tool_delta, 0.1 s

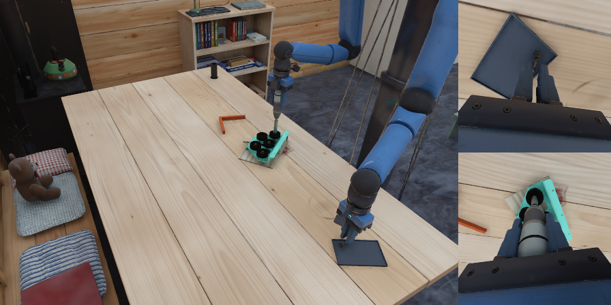R 211 691 1284, 0 100 0, 76 0 -65, 36. L 376 846 704, -1 100 -1, -49 0 87, 13. Base. Camera 891, 0 60 80, 100 -1 0

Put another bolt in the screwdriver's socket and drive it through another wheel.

R500500502500500500464 L500500500 B500500500
